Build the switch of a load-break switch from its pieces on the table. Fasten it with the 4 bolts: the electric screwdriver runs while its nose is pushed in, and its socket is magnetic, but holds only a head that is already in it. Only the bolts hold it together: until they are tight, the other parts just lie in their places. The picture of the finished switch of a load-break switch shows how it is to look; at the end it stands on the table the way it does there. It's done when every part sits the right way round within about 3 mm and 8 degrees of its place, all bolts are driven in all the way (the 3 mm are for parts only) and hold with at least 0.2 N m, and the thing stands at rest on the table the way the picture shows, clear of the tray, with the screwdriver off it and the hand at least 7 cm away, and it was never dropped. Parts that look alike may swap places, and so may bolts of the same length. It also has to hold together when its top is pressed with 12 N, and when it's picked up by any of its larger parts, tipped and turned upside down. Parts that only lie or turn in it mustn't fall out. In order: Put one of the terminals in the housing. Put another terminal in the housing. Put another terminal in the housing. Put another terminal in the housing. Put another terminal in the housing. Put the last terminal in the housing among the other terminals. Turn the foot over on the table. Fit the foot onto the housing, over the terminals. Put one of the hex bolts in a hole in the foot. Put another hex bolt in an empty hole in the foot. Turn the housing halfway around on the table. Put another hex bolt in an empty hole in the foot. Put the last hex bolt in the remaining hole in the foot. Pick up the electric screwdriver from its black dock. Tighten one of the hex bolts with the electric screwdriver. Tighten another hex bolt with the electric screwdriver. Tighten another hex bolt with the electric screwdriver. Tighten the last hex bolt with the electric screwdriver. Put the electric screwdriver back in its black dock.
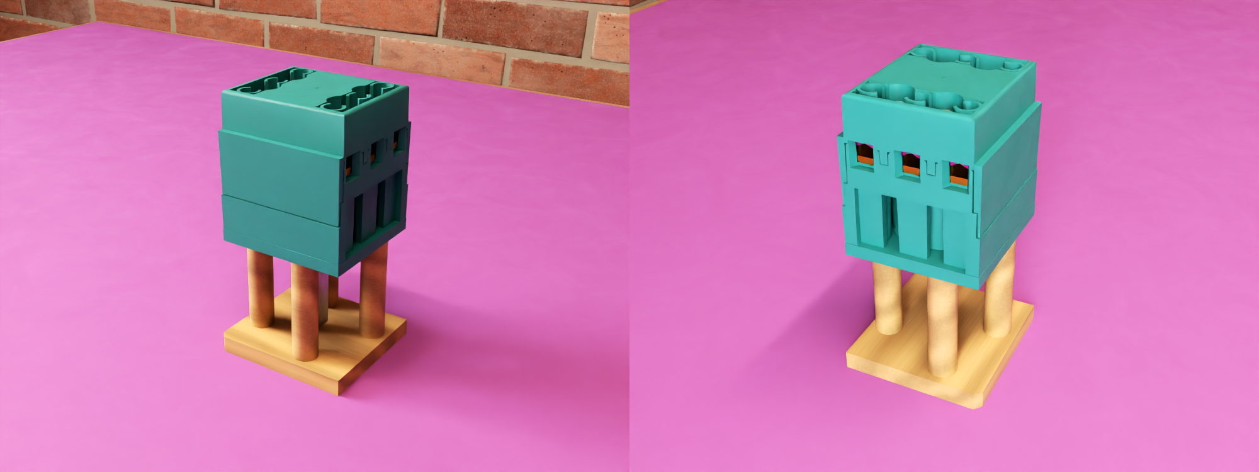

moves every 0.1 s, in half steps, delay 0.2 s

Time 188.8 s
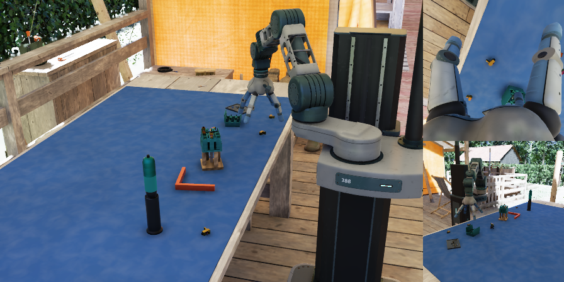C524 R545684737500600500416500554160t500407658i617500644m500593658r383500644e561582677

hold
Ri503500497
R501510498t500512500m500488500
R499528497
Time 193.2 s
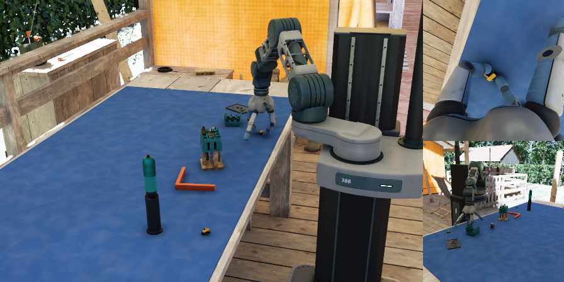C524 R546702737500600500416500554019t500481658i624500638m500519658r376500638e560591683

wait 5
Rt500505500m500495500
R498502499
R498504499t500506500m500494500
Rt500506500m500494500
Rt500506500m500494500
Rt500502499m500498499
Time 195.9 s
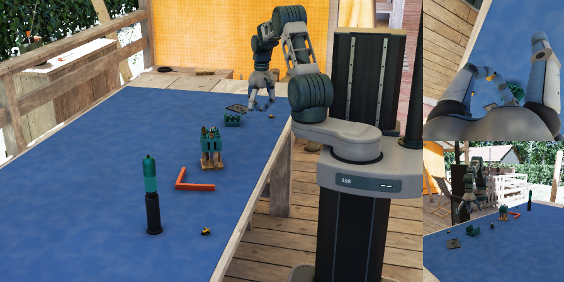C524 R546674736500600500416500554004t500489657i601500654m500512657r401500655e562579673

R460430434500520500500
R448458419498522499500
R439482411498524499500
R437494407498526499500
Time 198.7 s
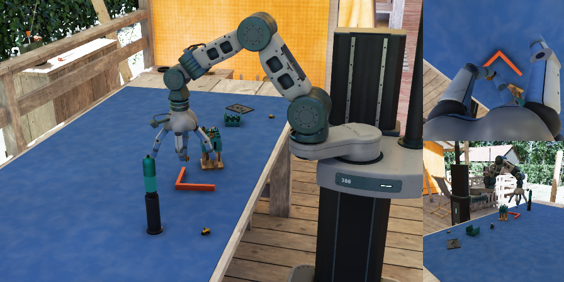C524 R473677624501600500514500599004t500489657i597500656m500512657r402500655e531573603

R503550502
R503526502
R502510501
hold
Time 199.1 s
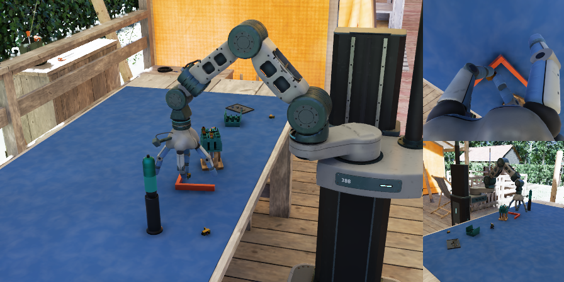C524 R474691624501600500514500599004t500489657i597500656m500512657r402500655e525578606

hold
R502500501
hold
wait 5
Rm500492496
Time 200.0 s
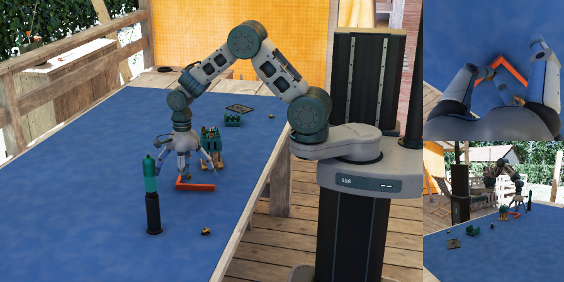C524 R474692625500600500514500599004t500489657i597500656m500512657r402500655e524579606

R498510499498500492500t500504498i502500499m500493497r499500500
R496526499496500478500i504500498m500494497r497500499
R494532498497500476500t500503498i506500497m500495497r495500498
R497526498498500484500i506500497r494500497
R503516499t500503499i506500497m500495498r494500497
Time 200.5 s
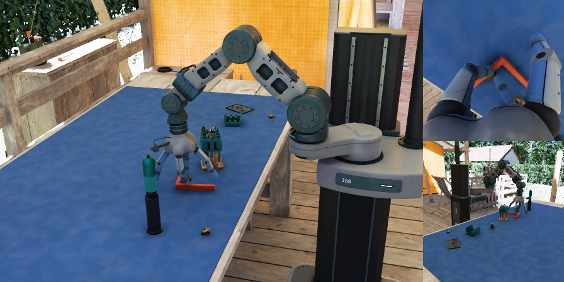C524 R474695625510600498514500599005t500489657i599500655m500512657r400500655e521582607

R504514501i506500497r494500497
R502510501r495500497
Ri504500498m500496498
Ri503500498r497500498
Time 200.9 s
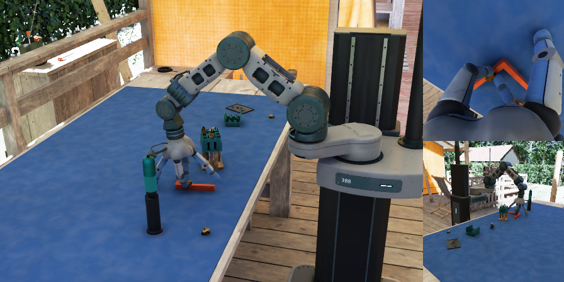C524 R474699624514599498514500599005t500488657i606500651m500513657r393500651e516587608

hold
Ri502500499
Rr499500499
Ri501500499r499500499
hold
R500494500
R500480500
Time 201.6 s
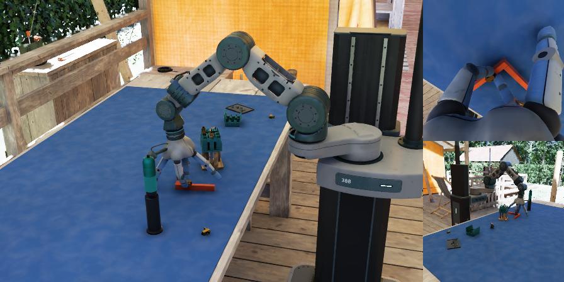C524 R474699624514599498514500599005t500489657i611500649m500513657r389500649e516587608

R488476507501500506500
R473484518502500511500
R459496528502500516500
R453500534502500518500e495502525
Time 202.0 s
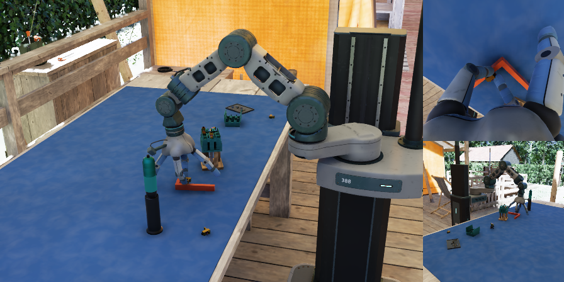C524 R472695625511599499514500599005t500488657i611500648m500513657r389500648e518585608

R453502534502500518500
R454504532502500518500
R465512523502500516500
R483520510502500511500
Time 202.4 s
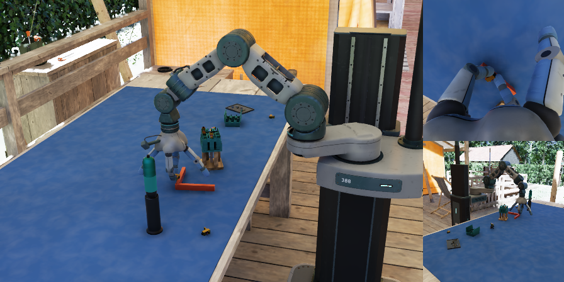C524 R463696632500600500514500599005t500488657i611500648m500513657r389500648e517586612

R498522503502500508500
R506520499501500506500
R508512498
R510506499
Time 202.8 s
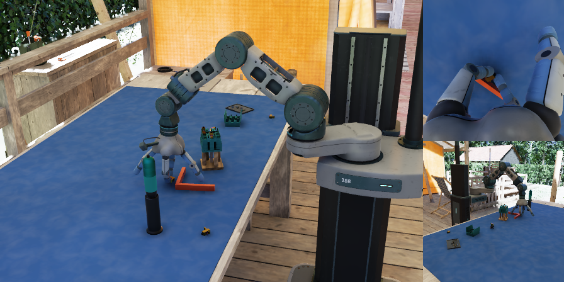C524 R459699634492600501514500599005t500488657i611500648m500513657r389500648e516588614

R510502499
R508500498
R506496499
R504494501
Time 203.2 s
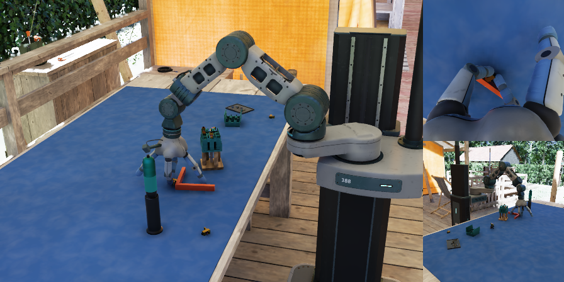C524 R461701634491600501514500599005t500488657i611500648m500513657r389500648e516587614

R504494501
R503494499499500497500
R504494498499500494500
R501494498499500494500
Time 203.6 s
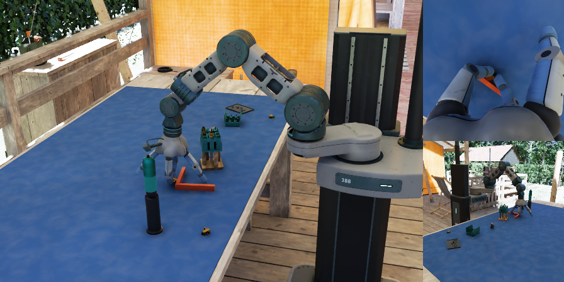C524 R461700634491600501514500599005t500488657i611500648m500513657r389500648e517586614

R503494499499500494500
R504494501498500492500
R507494500499500490500
R506494499499500490500
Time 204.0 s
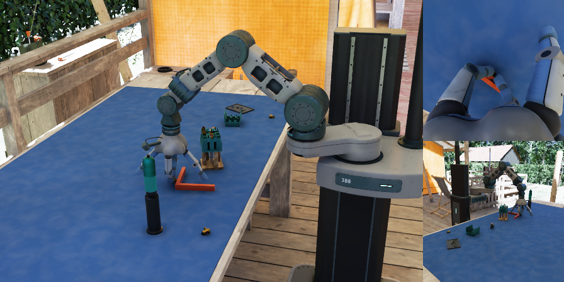C524 R462698634495600501514500599005t500489657i611500648m500513657r389500648e517587614

R506496499498500489500
R504496501497500486500
R504498501498500484500
R504498498498500484500
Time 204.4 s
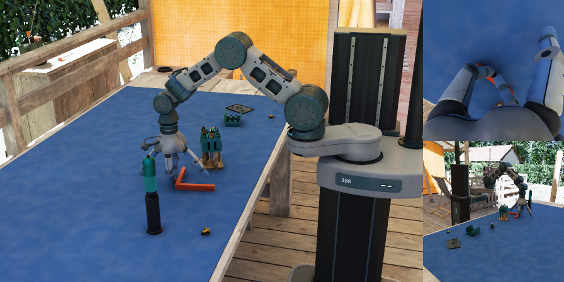C524 R463698634503600499514500599005t500489657i611500648m500513657r389500648e515588614

R505498496497500486500
R506500499499500487500
R502500501
R493500500499500502500
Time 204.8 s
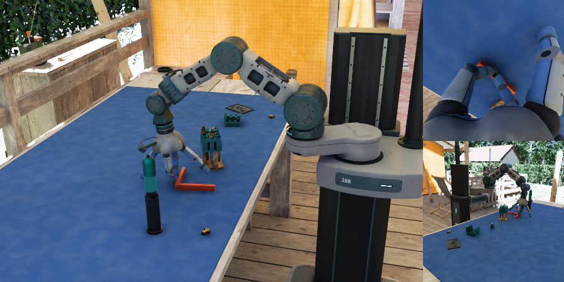C524 R465697633514599498514500599004t500489657i611500648m500512657r389500648e512592615

R486498503501500513500
R483498503504500519500
R484500502504500519500
R489504502502500518500
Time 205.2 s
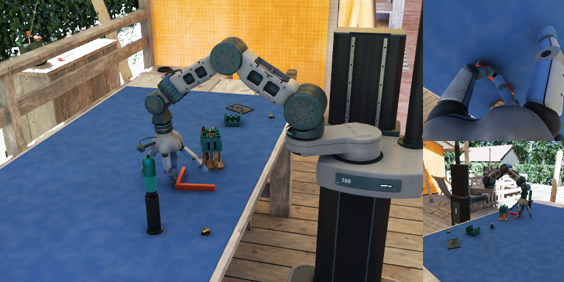C524 R463697634511599499514500599004t500489657i611500648m500512657r389500648e512592615

R493510503
R497514501501500506500
R498512499
hold
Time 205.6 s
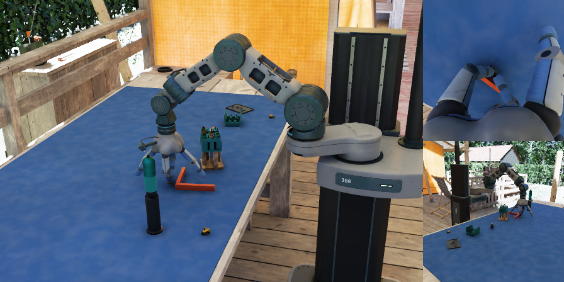C524 R460698634501600500514500599004t500489657i611500648m500512657r389500648e514590615

R502500501
hold
hold
Rt500502499m500497499
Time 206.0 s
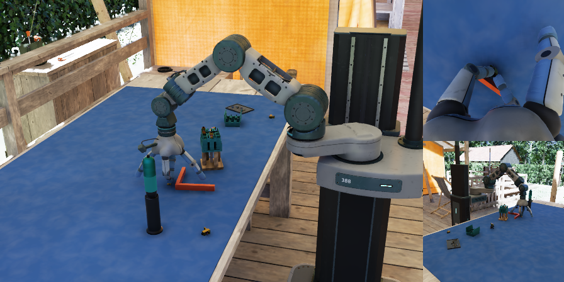C524 R460700634500600500514500599004t500489657i611500648m500512657r389500648e514590615

Rt500501500m500499500
Rt500499500m500501500
Rt500497500m500503500
Rt500495500m500505500
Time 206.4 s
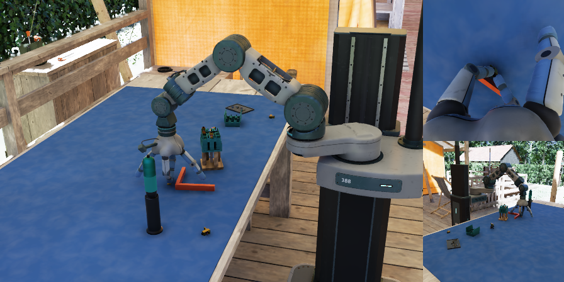C524 R460700634500600500514500599004t500489657i611500648m500513657r389500648e514590615

Rt500489500i505500496m500510500r495500496
Rt500491500i509500494m500507500r491500493
Ri509500494m500505500r490500492
Ri507500494
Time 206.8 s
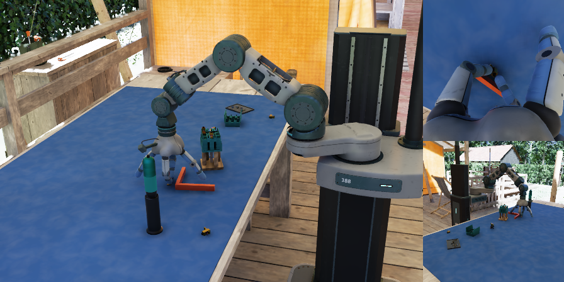C524 R460700634500600500514500599019t500481657i613500647m500519657r387500647e514590615

Ri505500496r495500496
hold
Ri502500498r498500498
Ri502500498r499500499
hold
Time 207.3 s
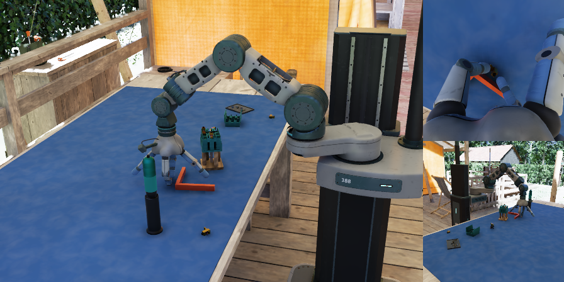C524 R460700634500600500514500599026t500477657i623500639m500522657r377500639e514590615

Ri501500499
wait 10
R498500499500502500500
R496500499500506500500
R496500499
hold
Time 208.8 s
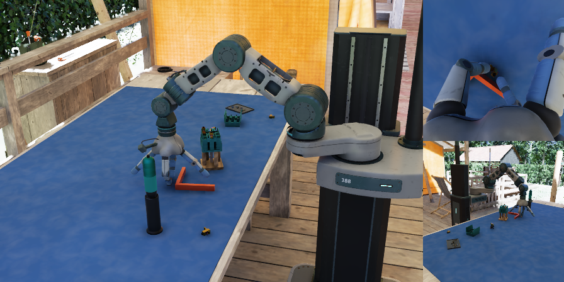C524 R460700634500600500514500599026t500477657i624500638m500522657r376500638e514590615

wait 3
Rt500505500m500495500
R500500500
Rt500505500m500495500
Rt500505500m500495500
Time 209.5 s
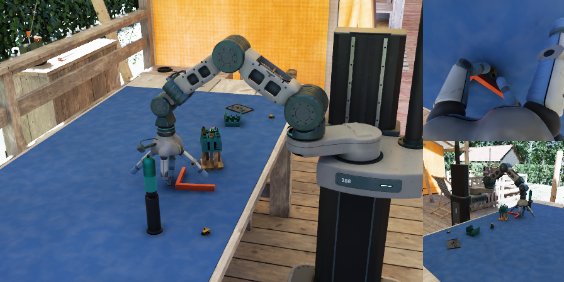C524 R460700634500600500516500599024t500478657i624500638m500522657r376500638e514591615

Rt500505500m500495500
Rt500505500m500495500
Rt500505500m500495500
Rt500503500m500500499
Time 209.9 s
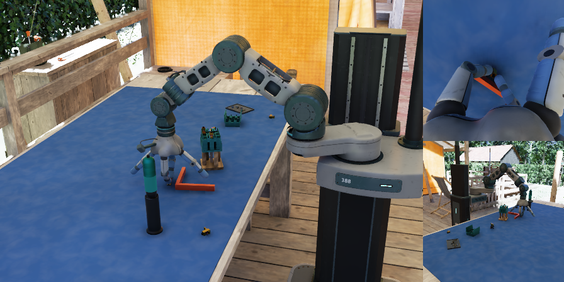C524 R460700634500600500516500599011t500485658i624500638m500515657r376500638e513591615

Rt500502498i498500502m500495497r502500502
Rt500502498i496500504r504500504
Rt500503498i495500505m500493497r505500505
Rm500494498r507500505
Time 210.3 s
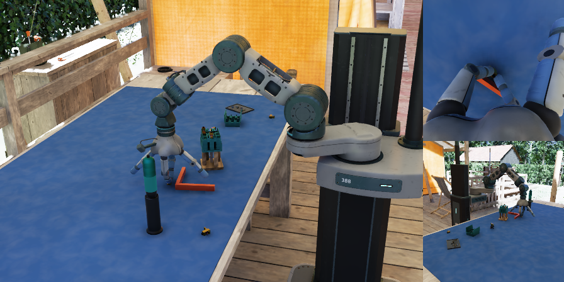C524 R460700634500600500516500599006t500488658i624500638m500514658r377500638e514591615

Ri497500503r504500503
Rr503500502
Rr505500504
Ri499500501
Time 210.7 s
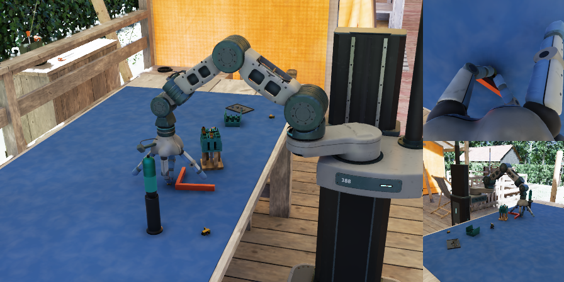C524 R460700634500600500516500599005t500488657i618500643m500513657r384500644e513591615

hold
hold
R500496500
R500486500
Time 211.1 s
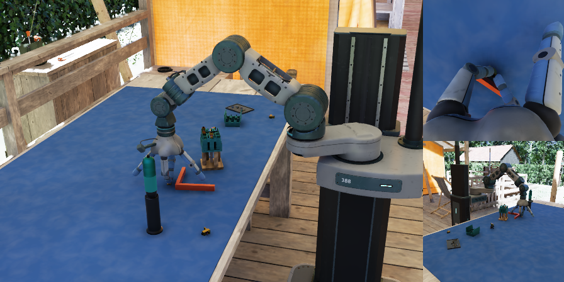C524 R460700634500600500516500599005t500488657i617500644m500513657r388500648e514591615

R502470501
R501452498
R501434498
R501414496
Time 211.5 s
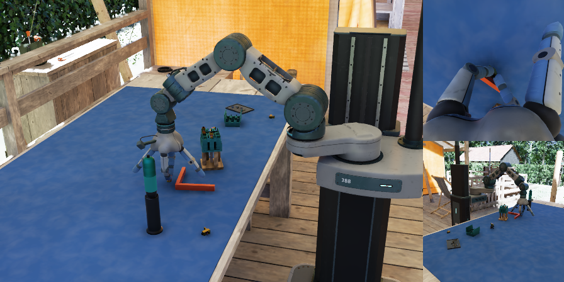C524 R460696634500600500516500599005t500488657i617500644m500513657r388500648e515589614

R501402496
R501396496
R504400501
R521410519498496499500
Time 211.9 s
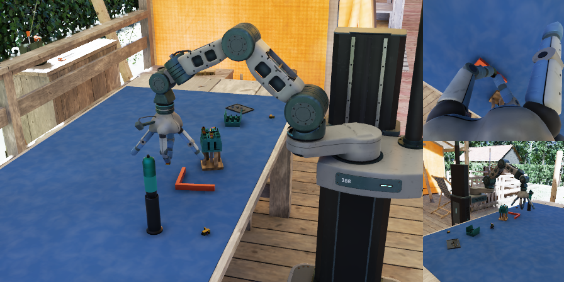C524 R460678634499600500516500599005t500488657i617500644m500513657r388500648e520581612

R541426540498492499500
R558456561499490497500
R567484569499488497500
R568498575500488500500
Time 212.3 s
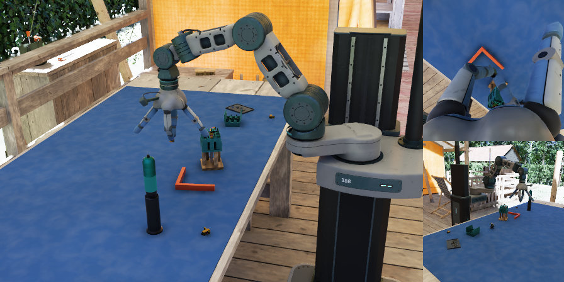C524 R466660639499600500513500599005t500488657i617500644m500512657r388500648e528574612

R571500577500486500500
R571500577501486498500t500503499
R571502577501488498500
R572502575500488500500
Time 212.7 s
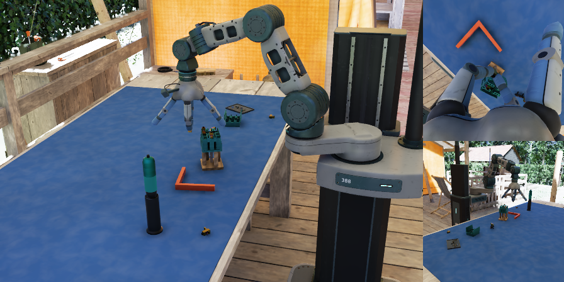C524 R480660654499600500503500600005t500488657i617500644m500512657r388500648e536570617

R571498570500488500500
R562496559499490497500
R551496546501492498500
R535498533501494498500
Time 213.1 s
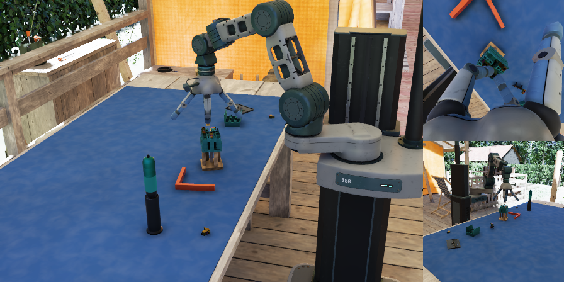C524 R494660669499600500494500600005t500488657i617500644m500512657r388500648e543567623

R522498522500496500500
R509500511
hold
hold
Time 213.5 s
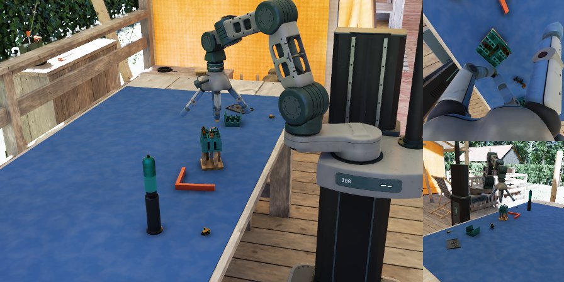C524 R501659676500600500490500599005t500488657i617500644m500512657r388500648e546567626

hold
hold
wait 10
R497500501498500506500
R493504503495498518500
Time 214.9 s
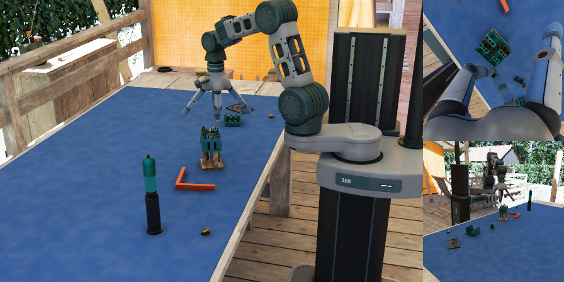C524 R501659676500600500490500599005t500488657i617500644m500512657r388500648e546567627

R491508506490498532500
R488512507485498543500
R487512505484498545500
R488514504487500537500
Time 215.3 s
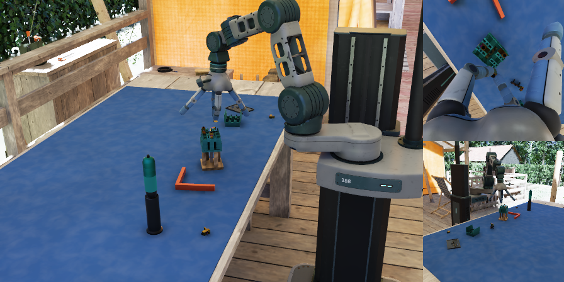C524 R499660676488599497489502599005t500488657i617500644m500512657r388500648e549566628

R492520502490500525500
R497524498495500514500
R501522498
hold
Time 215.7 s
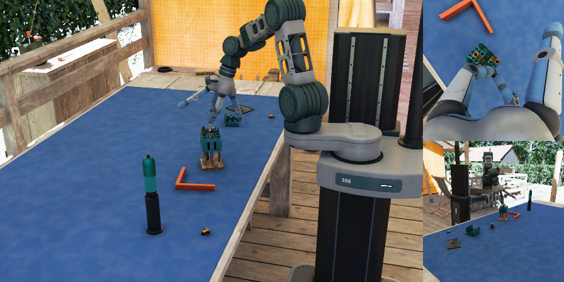C524 R496663677464593488487507599005t500488657i617500644m500512657r388500648e554566635

hold
hold
hold
hold
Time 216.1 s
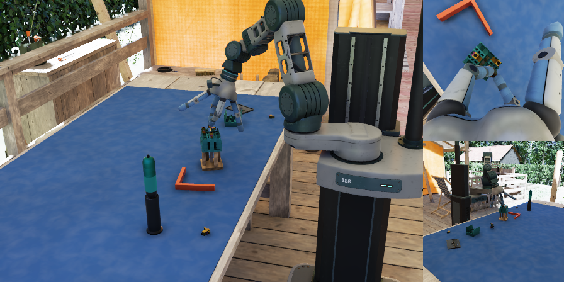C524 R496666677462592488487508599005t500488657i617500644m500512657r388500648e554567636

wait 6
R500502500
R498504499
R498506499500498500500
R497504498
R498502499
R503502499
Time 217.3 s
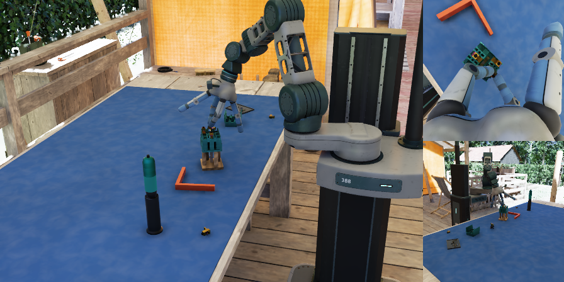C524 R496667676462592487486508599005t500488657i617500644m500512657r388500648e553567637

hold
R504500501
R503500502501500496500
R499498502501500484500
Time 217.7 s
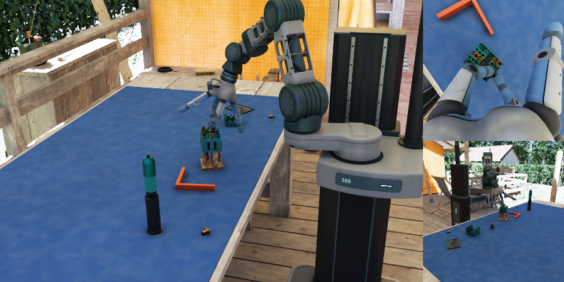C524 R496667676462592488486508599005t500488657i617500644m500512657r388500648e553567637

R491498499502500472500
R487498498504500466500
R488500497504500466500
R489500498504500469500
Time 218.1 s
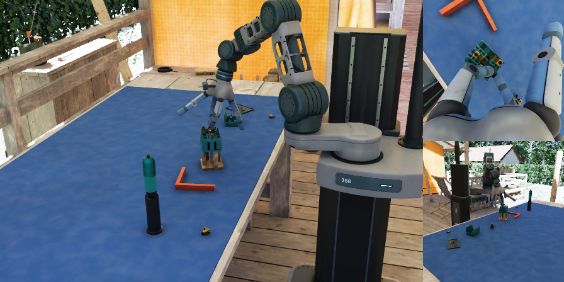C524 R496667676475596488487509599005t500488657i617500644m500512657r388500648e551568636

R489502498505500472500
R491502499505500479500
R497504498503500488500
R499504497505500496500
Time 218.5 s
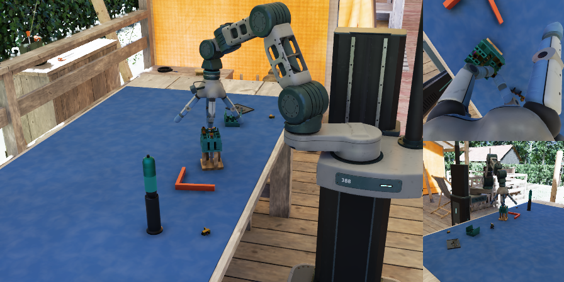C524 R494668676496599491489509599005t500488657i617500644m500512657r388500648e543571635

R501504496510500499500
R501504496514500500500
R501502496516500501500
R499500497
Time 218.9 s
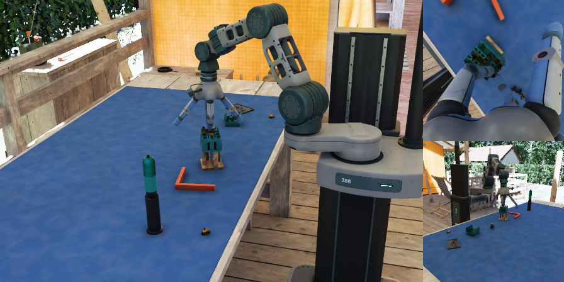C524 R494669676499600496489504599005t500488657i617500644m500512657r388500648e540571633

R499500497504500501500
hold
hold
hold
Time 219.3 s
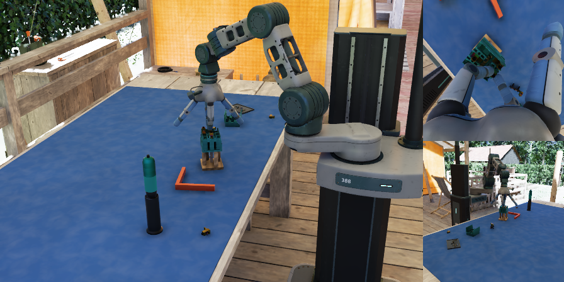C524 R494669675498600502489498599005t500488657i617500644m500512657r388500648e541570629

Rt500502499m500497499
Rt500501500m500499500
Rt500498500m500502500
Rt500496500m500504500
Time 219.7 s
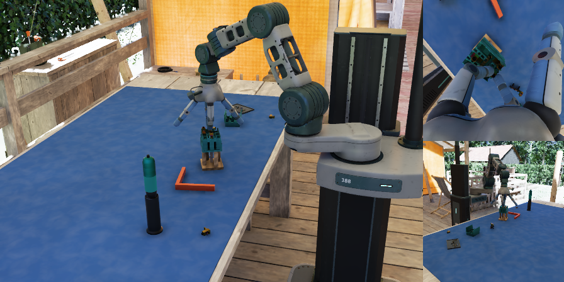C524 R494669675498600502489498599005t500488657i617500644m500513658r388500648e541570629

Rt500493499i502500499m500506499r497500498
Rt500495500i504500496m500504500r493500494
Ri505500495r491500493
Ri505500496r492500493
